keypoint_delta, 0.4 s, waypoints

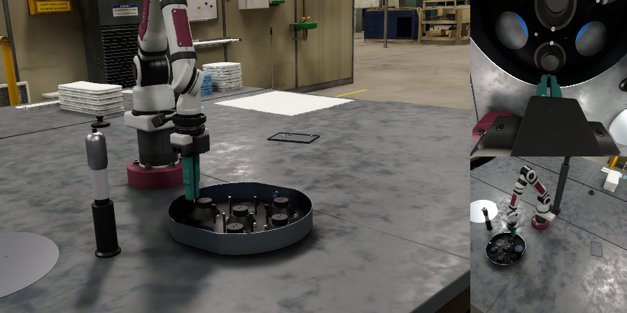R -110 384 1097, -3 100 2, -60 0 -80, 6. Camera 435, -1 27 96, 100 5 0

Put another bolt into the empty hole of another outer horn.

R498498502501500493506500500
